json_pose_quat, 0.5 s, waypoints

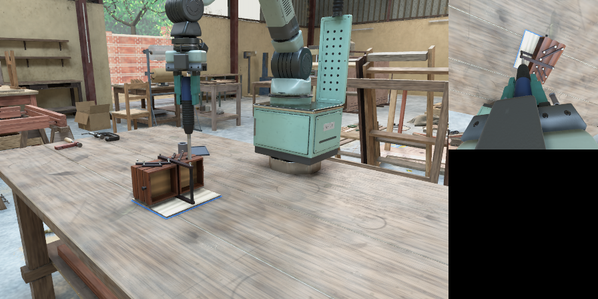R 494 -12 295, 0 0 -100, 52 -85 0, 31. Camera 1030 668 389, -68 -69 -26, -71 70 -1
{"arm": {"position": [0.494, -0.012, 0.295], "rotation": [0.001, -0.963, -0.270, -0.002], "gripper": 0.031}}

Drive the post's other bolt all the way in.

{"arm": {"position": [0.508, -0.009, 0.296], "gripper": 0.000}}
